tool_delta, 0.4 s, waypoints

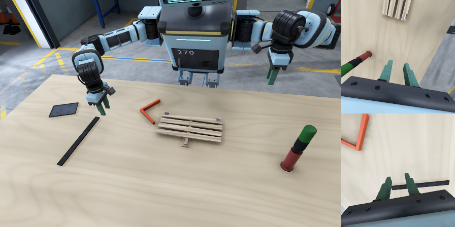R -353 626 678, 0 100 0, -22 0 -98, 36. L 354 484 650, 0 100 -1, 20 1 98, 30. Base. Camera 767, -5 70 71, 100 7 0

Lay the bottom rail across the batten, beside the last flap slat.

R417501485500500500503 L500500501500500500500 B500500500
